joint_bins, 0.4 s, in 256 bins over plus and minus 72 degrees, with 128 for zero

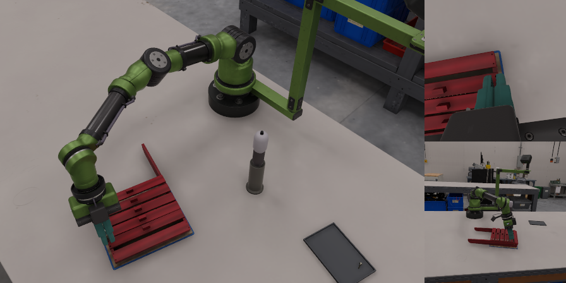R joints 2 73 59 38 -70 89 -75, 598 204 75, 7 27 -96, 97 -25 0, 5. Camera 744 731 910, -45 -51 -73, -75 67 0

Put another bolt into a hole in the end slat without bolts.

128 128 128 129 128 127 129 0
